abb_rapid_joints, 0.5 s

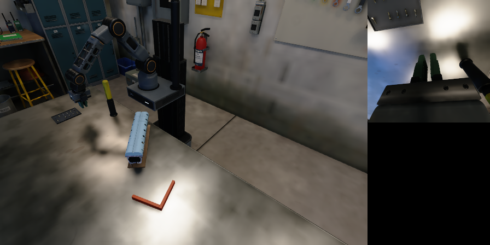R joints 1 30 103 -14 48 -83, 519 -45 862, 0 -19 -98, -100 -3 0, 11. Torso joints 430. Base. Camera 835 1017 1476, -60 -51 -62, -66 75 2
MoveAbsJ [1.3,29.7,102.8,-14.1,48.2,-83.2], vmax, fine, tool0;
g_MoveTo 10.8;
Set_torso [430.0];
Set_base [0.0,0.0,0.0];

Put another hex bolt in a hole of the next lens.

MoveAbsJ [9.4,41.7,94.9,-11.6,43.3,-86.0], vmax, fine, tool0;
Set_base [0.1,0.0,0.0];
